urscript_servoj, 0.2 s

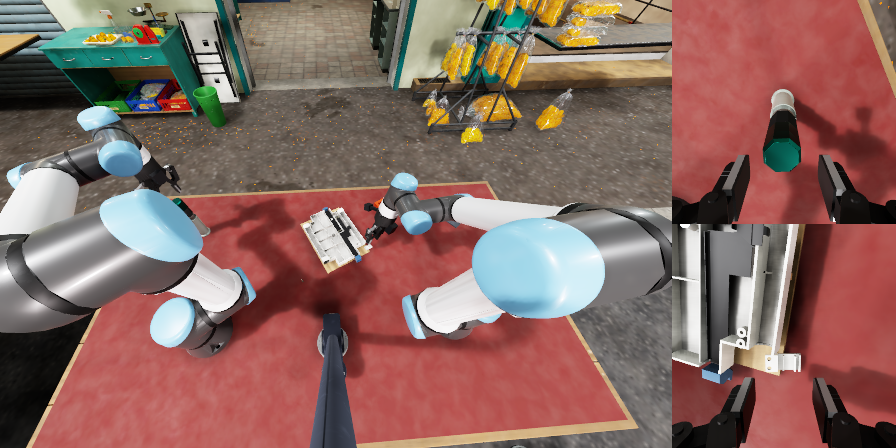R joints 7 -4 138 128 76 152, 362 -186 74, -12 24 -96, 54 -79 -27, 44. L joints -35 -9 112 103 90 -155, 479 549 258, 1 0 -100, 86 -50 1, 52. Camera -89 -5 852, 56 -4 -83, -6 -100 0
servoj([0.1270, -0.0724, 2.4117, 2.2427, 1.3209, 2.6607]) # right
rq_move(124) # right
servoj([-0.6077, -0.1641, 1.9516, 1.7896, 1.5726, -2.7051]) # left
rq_move(100) # left

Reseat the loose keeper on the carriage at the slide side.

servoj([0.1379, -0.0389, 2.4276, 2.2909, 1.3186, 2.6762]) # right
rq_move(115) # right
